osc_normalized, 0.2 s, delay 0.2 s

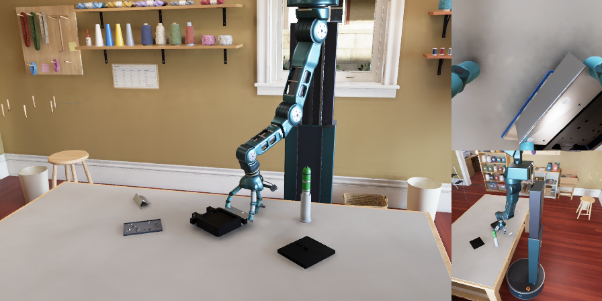R 362 -215 795, 23 -19 -95, 81 -50 29, 125, tips 0 -64 154, 64 37 153, -64 37 153. Base. Camera 1878 131 1548, -92 -25 -30, -26 97 -3

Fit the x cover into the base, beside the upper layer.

[0.000, -0.006, -0.007, 0.000, 0.000, 0.000, -0.49, 0.000, 0.000, 0.000, 0.000, 0.000, 0.000, 0.000, 0.000, 0.000, 0.000, 0.000, 0.000]
